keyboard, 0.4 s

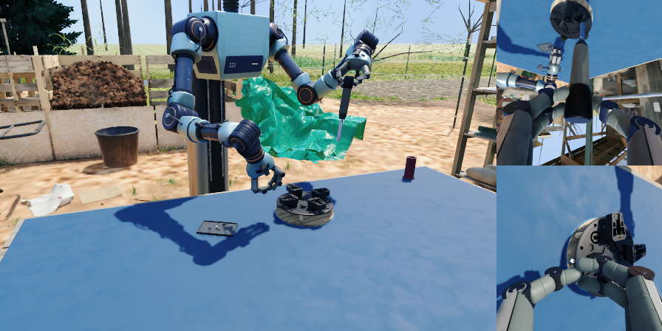R 76 424 1030, 36 84 40, 81 -50 30, 0, tips 0 -6 129, 12 4 131, -12 6 130. L 354 106 1238, -42 58 -70, 87 2 -50, 26, tips 0 22 145, 12 -20 146, -12 -22 146. Base. Camera 1289, 0 32 95, 100 0 0

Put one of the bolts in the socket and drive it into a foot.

R> d51 r19 w31 i19 e19 j2 L> x15
